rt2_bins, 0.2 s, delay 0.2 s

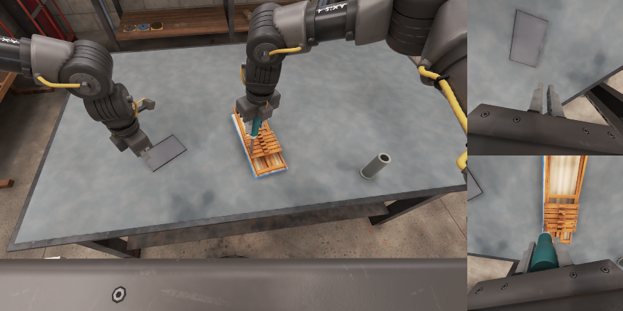R 540 -64 185, 2 1 -100, 51 -86 0, 34. L 460 262 153, 0 0 -100, -70 -71 0, 9. Base. Head 0 58. Camera 118 0 695, 53 0 -85, 0 -100 0

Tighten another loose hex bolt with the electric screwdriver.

0 128 128 133 128 128 136 255 128 128 128 128 128 128 232 128 128 128 128 128
